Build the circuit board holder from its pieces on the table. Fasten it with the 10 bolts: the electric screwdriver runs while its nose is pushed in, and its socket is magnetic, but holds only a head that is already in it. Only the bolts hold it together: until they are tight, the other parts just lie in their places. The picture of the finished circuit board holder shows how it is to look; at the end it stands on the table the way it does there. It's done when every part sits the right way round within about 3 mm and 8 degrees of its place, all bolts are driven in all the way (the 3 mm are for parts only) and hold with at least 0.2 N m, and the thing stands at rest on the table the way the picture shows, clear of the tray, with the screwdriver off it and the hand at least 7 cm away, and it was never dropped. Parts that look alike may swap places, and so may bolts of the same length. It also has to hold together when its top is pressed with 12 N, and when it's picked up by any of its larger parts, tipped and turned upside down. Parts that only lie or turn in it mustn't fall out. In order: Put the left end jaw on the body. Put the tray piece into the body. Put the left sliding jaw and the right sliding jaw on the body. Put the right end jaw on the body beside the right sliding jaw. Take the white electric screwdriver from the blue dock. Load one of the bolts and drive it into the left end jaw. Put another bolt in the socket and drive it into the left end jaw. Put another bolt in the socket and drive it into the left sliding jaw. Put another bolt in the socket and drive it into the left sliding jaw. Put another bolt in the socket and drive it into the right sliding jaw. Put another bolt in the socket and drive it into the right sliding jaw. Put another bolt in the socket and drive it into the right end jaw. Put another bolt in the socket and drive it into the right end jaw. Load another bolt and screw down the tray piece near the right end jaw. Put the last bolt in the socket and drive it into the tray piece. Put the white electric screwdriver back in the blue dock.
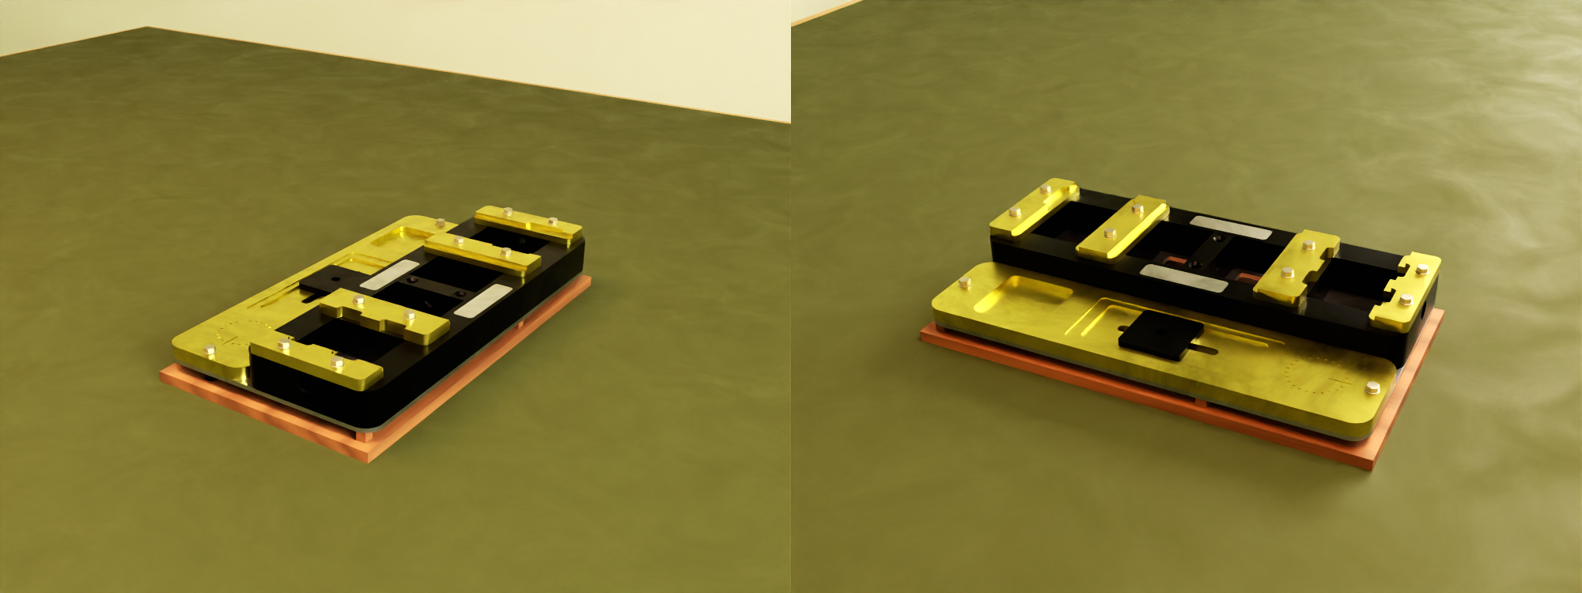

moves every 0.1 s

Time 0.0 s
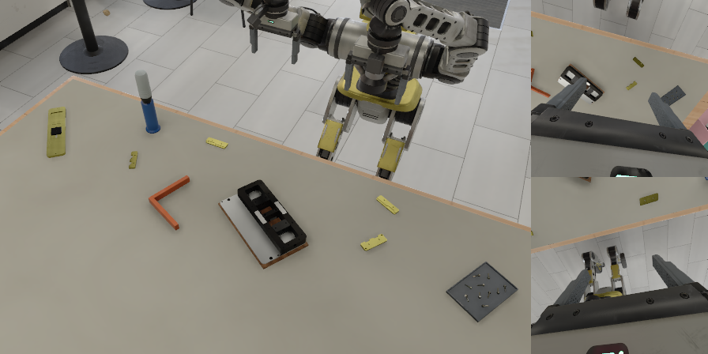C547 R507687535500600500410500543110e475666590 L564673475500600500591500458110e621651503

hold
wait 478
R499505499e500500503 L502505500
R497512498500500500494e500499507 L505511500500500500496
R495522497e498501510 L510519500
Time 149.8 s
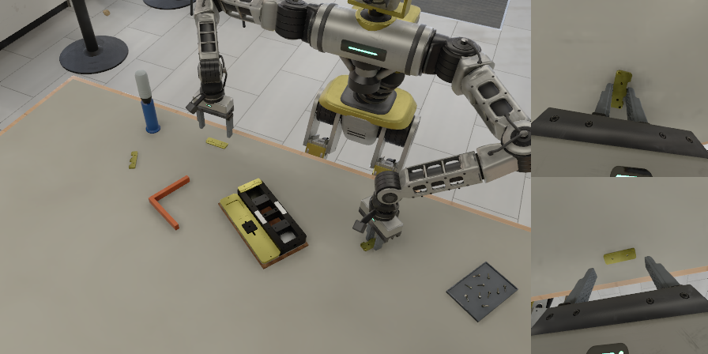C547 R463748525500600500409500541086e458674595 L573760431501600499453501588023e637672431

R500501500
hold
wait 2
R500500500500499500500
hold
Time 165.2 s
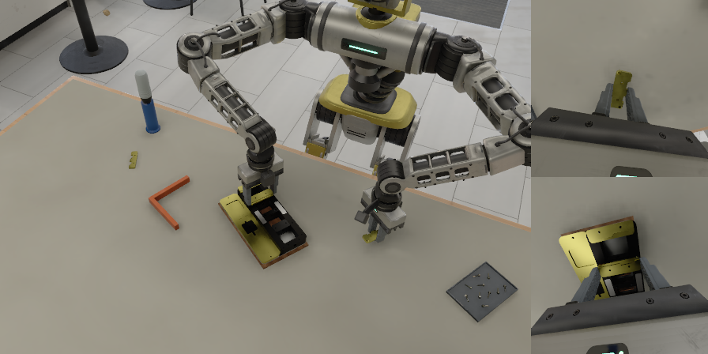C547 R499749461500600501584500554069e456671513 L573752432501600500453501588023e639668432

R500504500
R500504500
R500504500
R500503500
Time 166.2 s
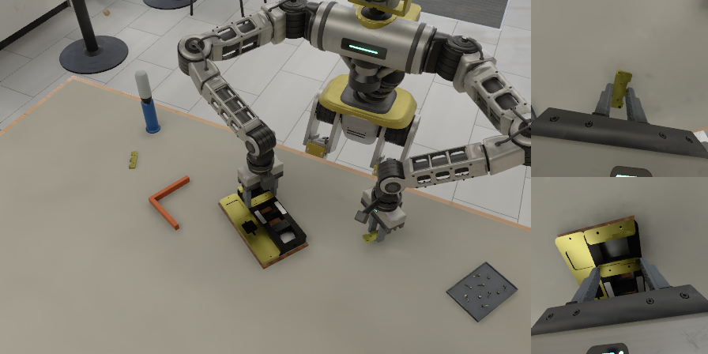C547 R499751460500600501584500554069e456672513 L573752432501600500453501588023e639668432

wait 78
R500503500499500500514
R500503500499500500511
hold
hold
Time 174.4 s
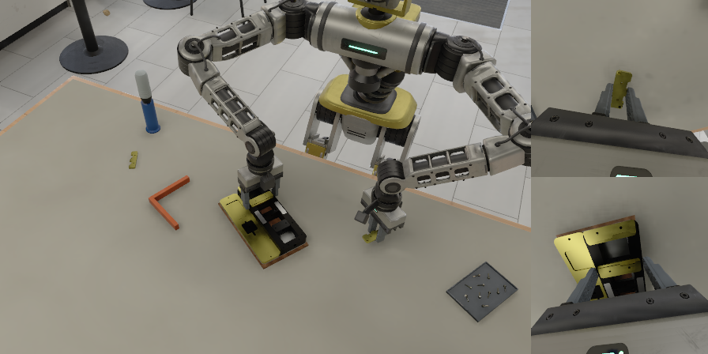C547 R499752460500600500584500554080e456673513 L573752432501600500453501588023e639668432

hold
R500497500 L500497500
R500494500 L500493500
R500488500 L497486501500498500500
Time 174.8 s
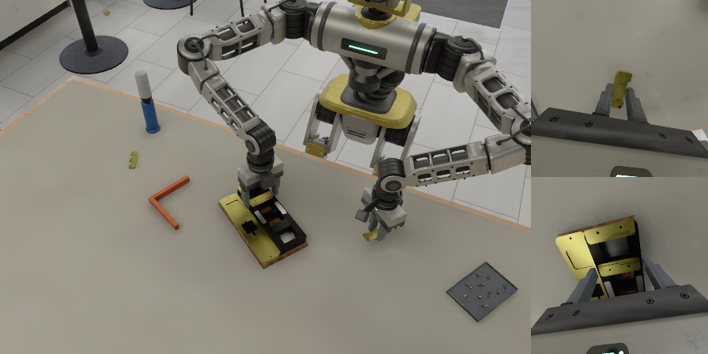C547 R499750460500600500584500554080e456672513 L573749432501600500452501588023e639667432

R500484500500500499500 L492481503500496500500
R503480499497498494500 L485478507502493503500
R507479498494496489505e491492517 L478477510505490507500
R511481497490493483500 L471480513509487513500
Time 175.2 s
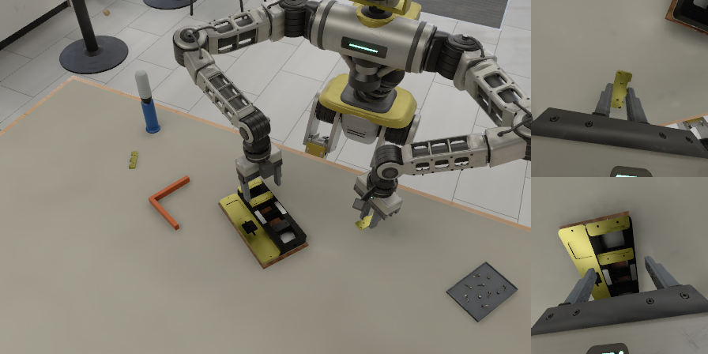C547 R501741460512599494582494558085e453669518 L565739435493600504442492581023e638664432

R516483495485490476500 L466484515514486520500
R518484494481489471500 L465486516519487527500
R520482493478488469500 L466484515522488532500
R520481493476489469500 L468483514524489534500
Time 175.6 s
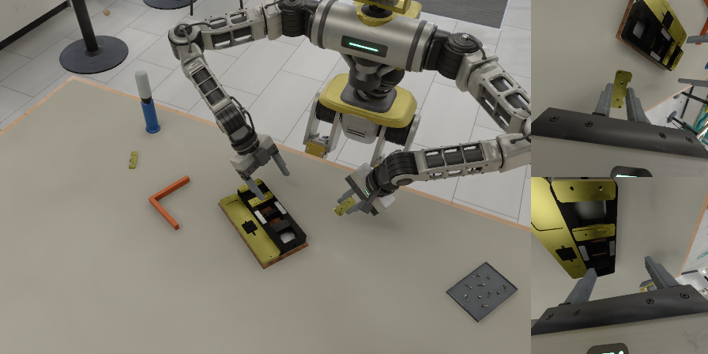C547 R509734457555579473564481575085e448675534 L550733442451583526441446560023e645670434

R518480494474490470500 L469482513525490534500
R517479495472492470500 L470481513527491533500
R516479495472493471500 L471480512528493533500
R514480495474495473500 L474481509526494530500
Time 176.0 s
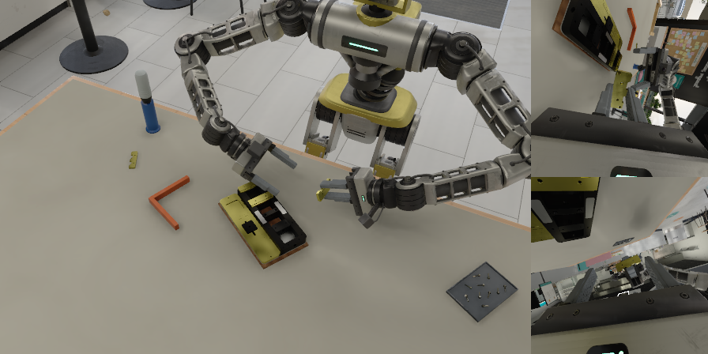C547 R516725455585534459547489588085e449689545 L537724447417535543473407524023e651688440

R512482496476497476500 L479484507523495526500
R509486498481498482500e511532504 L485488506517497520500e493542514
R506491499488499488500 L490492504512498514500
R504495500494499493500 L495495502506499507500
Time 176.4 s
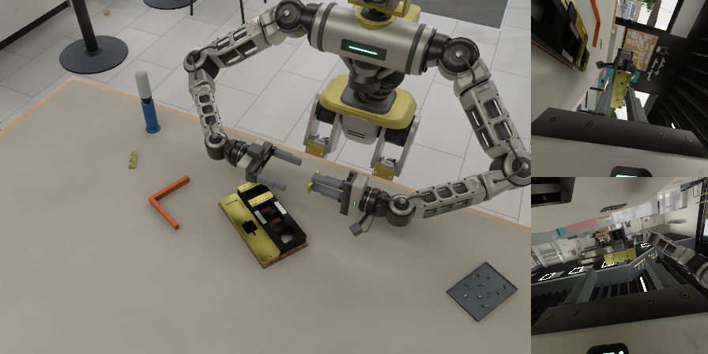C547 R520720454590502457544500590085e454703547 L531720449410501543499400500023e648705446

R502497500497500497500 L498497501502500503500
hold
R500500500
hold
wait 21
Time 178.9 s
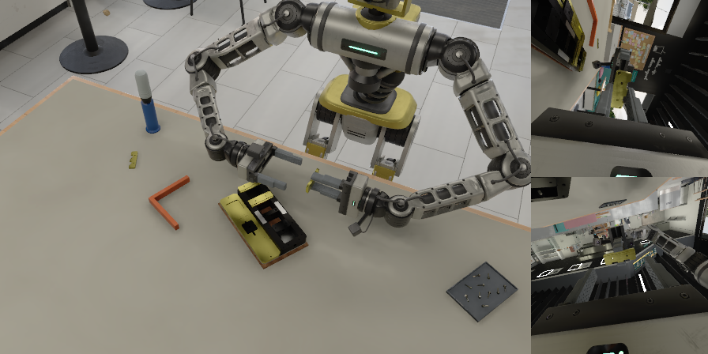C547 R520719455590500456544501590085e454704547 L530719449410500543500400500023e648706447

R503500499
R506500497500500500503
R510500495
R514499493500500499494
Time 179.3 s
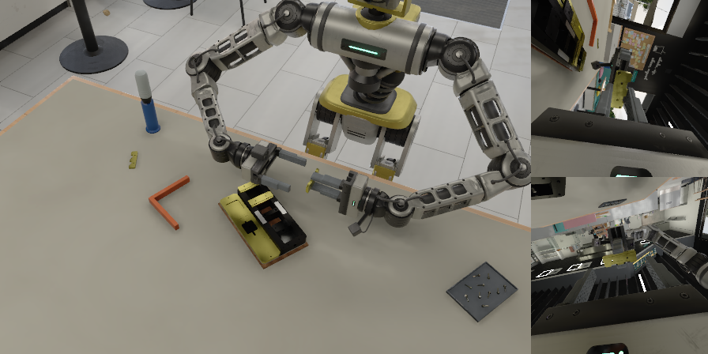C547 R523719453590500457543501590085e455705546 L530719449410500543500400500023e648706447

R517499492
R517500492
R514500493
R510500495
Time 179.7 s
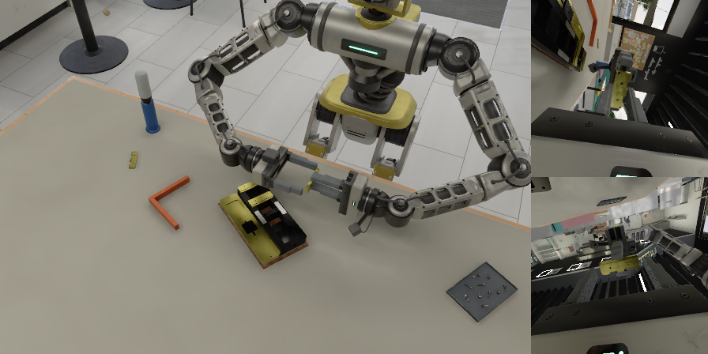C547 R530719450590499457543500590083e457707541 L530719449410500543500400500023e648706447

R506500497
R504500498
R502500498
R501500499
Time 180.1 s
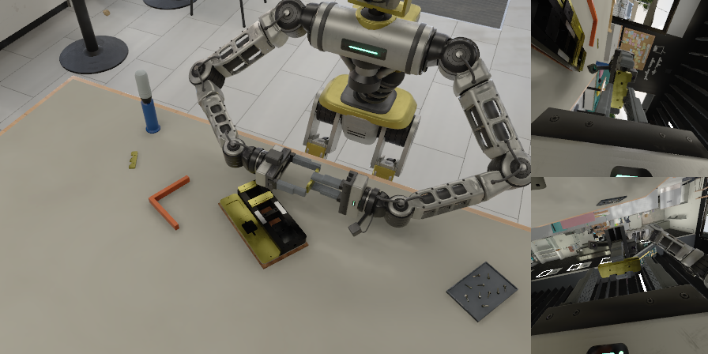C547 R532719449590499457543500590083e458708540 L530719449410500543500400500023e648706447

hold
R501500500500500500460
R500500500500500500460
R500500500500500500460
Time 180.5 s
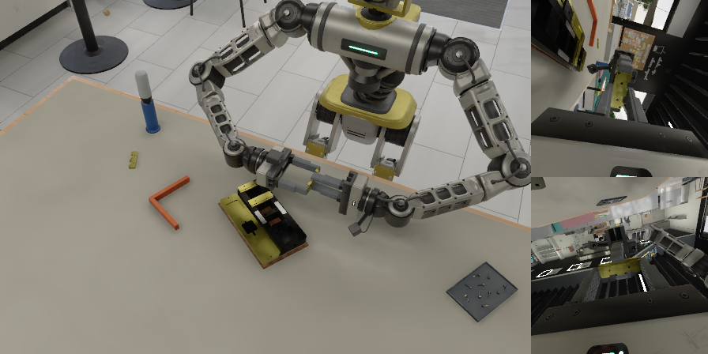C547 R532719449590499456544500590070e458708540 L530719449410500543500400500023e648706447

R500500500500500500490
R500500500500500500490
R500500500500500500490
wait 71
L500500500500500500515
L500500500500500500511
hold
hold
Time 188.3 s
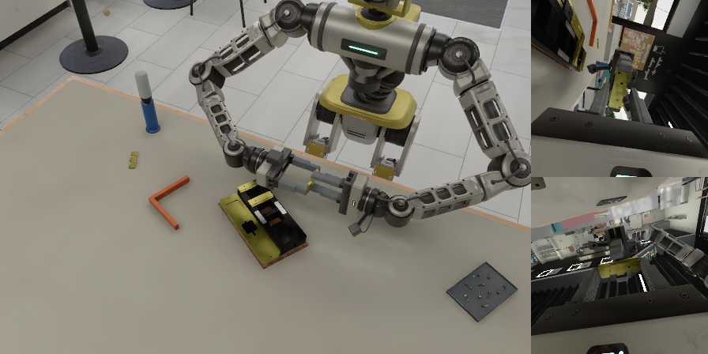C547 R532719449590499456544500590070e458708540 L530719449410500543500400500034e648706447

R499500500 L502500499
R498500501 L504500498
R496500502 L508500496500500499500
R495500502501500501500 L514501494501500497500
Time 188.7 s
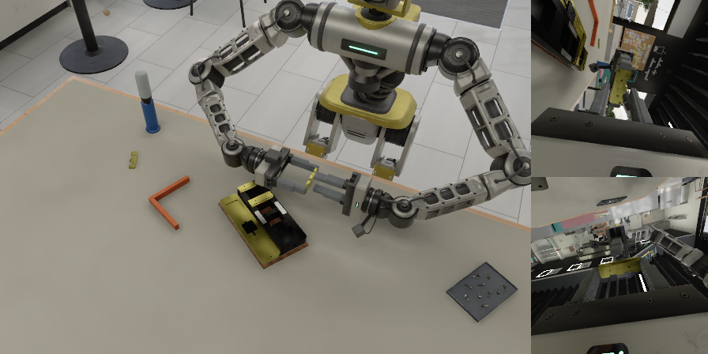C547 R530719449590500456544500590070e458708540 L533719448410501543499400500034e649706447

R493503501504500504500 L521504490503500493500
R493507500508500509500 L528507485505499487500
R493511498513501516500 L535510481508497480500
R492515495519501522500 L541513479511496474500
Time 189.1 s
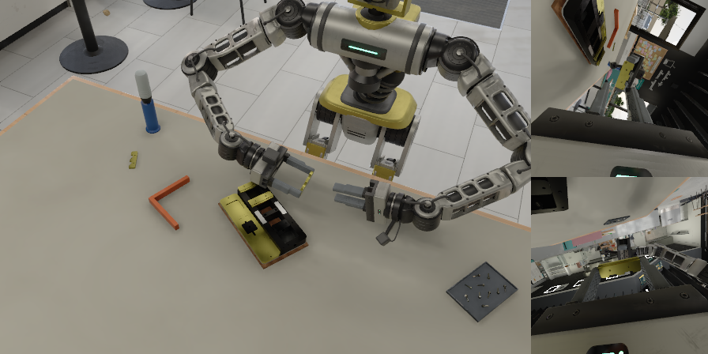C547 R527723449588523457545494589070e453700539 L547723441411518541475404489034e658696447

R491518493523503526500e486445472 L543514479512494471500
R490519493523504528500 L543514479512492470500
R489518494523505528500 L543514480511491471503
R488518494524507530500 L544515478510488470500
